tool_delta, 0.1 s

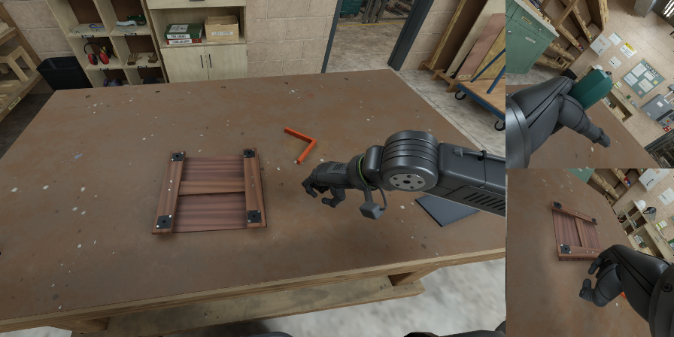R 145 419 275, 1 100 -1, -77 1 64, 4, tips 15 27 90, 15 51 91, 6 36 62, -8 34 56, -18 32 50. L -639 424 249, 54 1 84, 84 4 -54, 81, tips 12 9 104, 17 -86 105, 3 -87 105, -11 -84 104, -24 -85 87. Base. Camera 587, 0 76 66, 100 0 0

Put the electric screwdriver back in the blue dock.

R500500500500500500501t500500500m500500500r500500500l500500500 L500500501500500500500t501504499i501497499m500497500r501494499l500498500 B500500500
